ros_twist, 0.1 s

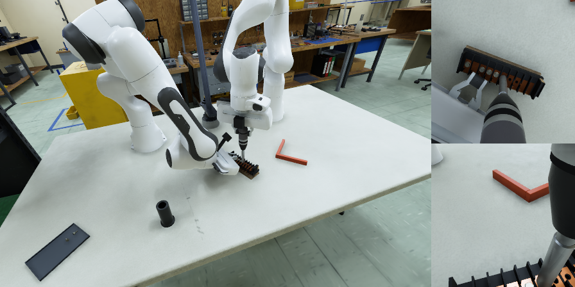R 384 -14 812, -13 92 -37, 99 14 0, 0. L 413 16 947, 1 0 -100, 71 70 0, 35. Camera 993 -254 1360, -78 21 -59, 31 95 -7

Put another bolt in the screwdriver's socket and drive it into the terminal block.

right_twist: {linear: {x: 0.000, y: 0.000, z: 0.000}, angular: {x: 0.00, y: 0.00, z: 0.00}}
right_gripper: {position: 0.000}
left_twist: {linear: {x: 0.000, y: 0.000, z: 0.000}, angular: {x: 0.00, y: 0.00, z: 0.00}}
left_gripper: {position: 0.000}
